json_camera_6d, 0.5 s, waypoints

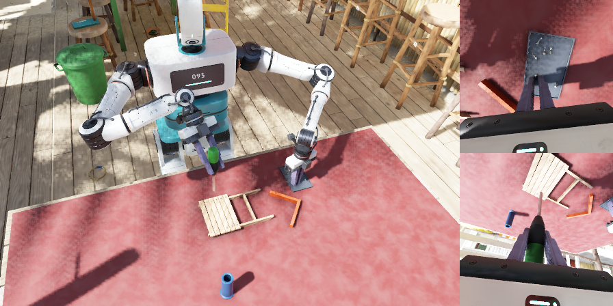R -49 50 1198, 39 90 21, 78 -44 44, 35. L 284 123 1515, -2 70 72, 81 -41 42, 11. Base. Camera 1186, 1 -69 -72
{"right": {"position": [-0.049, 0.050, 1.198], "rotation": [-0.487, 0.006, 0.874, 0.783, -0.441, 0.439], "gripper": 0.035}, "left": {"position": [0.284, 0.123, 1.515], "rotation": [-0.582, -0.590, 0.560, 0.813, -0.406, 0.417], "gripper": 0.011}, "base": [0.000, 0.000, 0.000]}

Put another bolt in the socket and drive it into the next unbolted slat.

{"right": {"position": [-0.049, 0.050, 1.198], "rotation": [-0.487, 0.006, 0.874, 0.783, -0.441, 0.439], "gripper": 0.000}, "left": {"position": [0.285, 0.123, 1.515], "rotation": [-0.578, -0.591, 0.563, 0.816, -0.403, 0.415], "gripper": 0.000}, "base": [0.000, 0.000, 0.000]}
